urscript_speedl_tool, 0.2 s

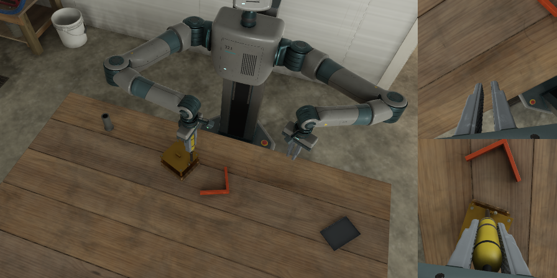R -47 1252 824, 1 100 0, -48 1 -88, 31. L 379 1250 782, 0 100 0, -77 0 64, 14. Base. Camera 1468, 2 82 57, 100 -2 0

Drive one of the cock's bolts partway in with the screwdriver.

speedl(in_tool([0.002, 0.004, -0.017, 0.00, 0.00, 0.00]), a=5) # right
rq_move(255) # right
speedl(in_tool([0.000, 0.000, 0.000, 0.00, 0.00, 0.00]), a=5) # left
rq_move(227) # left
set_base([0.000, 0.000, 0.00])
